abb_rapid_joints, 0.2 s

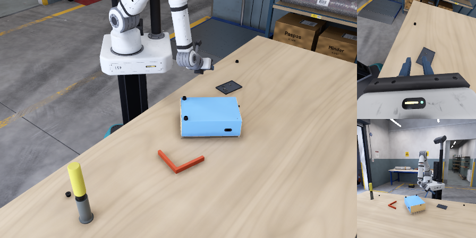R joints -42 40 129 75 57 -3, 217 384 142, -62 53 -57, 50 84 23, 29. Torso joints 532. Base. Camera 1716 122 978, -80 6 -60, 8 100 0
MoveAbsJ [-41.8,39.8,128.6,74.6,57.1,-2.5], vmax, fine, tool0;
g_MoveTo 29.0;
Set_torso [532.1];
Set_base [0.0,0.0,0.0];

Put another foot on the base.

MoveAbsJ [-52.6,37.0,128.9,77.0,48.6,-0.9], vmax, fine, tool0;
